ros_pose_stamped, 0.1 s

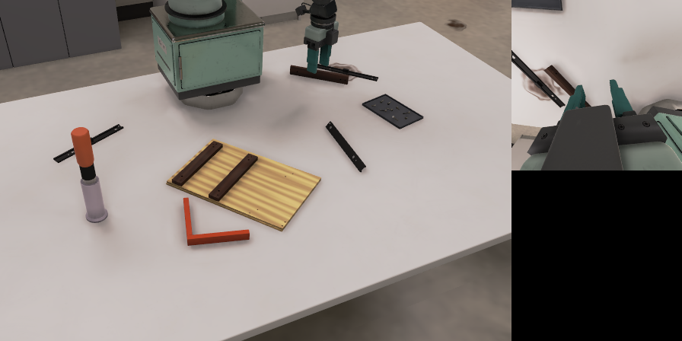R 131 285 98, 0 0 -100, 41 -91 0, 48. Camera 1382 -508 884, -70 34 -63, 42 91 2
pose: {position: {x: 0.1311, y: 0.2847, z: 0.0979}, orientation: {x: -0.977, y: -0.211, z: 0.001, w: 0.001}}
gripper: {position: 0.0481}

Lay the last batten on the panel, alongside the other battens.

pose: {position: {x: 0.0900, y: 0.3054, z: 0.0959}, orientation: {x: -0.957, y: -0.291, z: 0.001, w: 0.001}}
